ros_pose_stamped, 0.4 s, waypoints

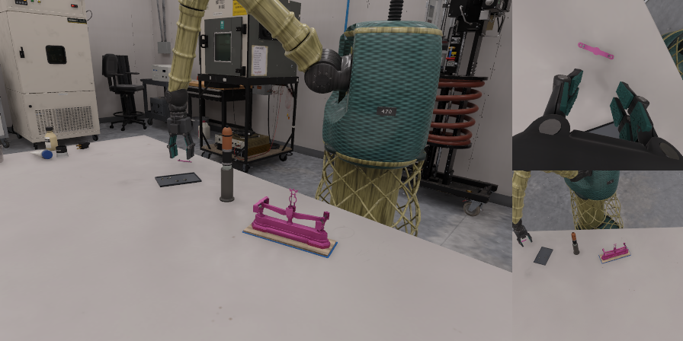R 173 -754 52, -2 4 -100, 0 100 4, 60. Camera 1378 -160 429, -92 -22 -32, -24 97 3
pose: {position: {x: 0.1728, y: -0.7539, z: 0.0523}, orientation: {x: 0.003, y: -1.000, z: -0.018, w: 0.012}}
gripper: {position: 0.0598}

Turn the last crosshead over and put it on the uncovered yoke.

pose: {position: {x: 0.1379, y: -0.7712, z: 0.0348}, orientation: {x: -0.022, y: -1.000, z: -0.004, w: 0.019}}
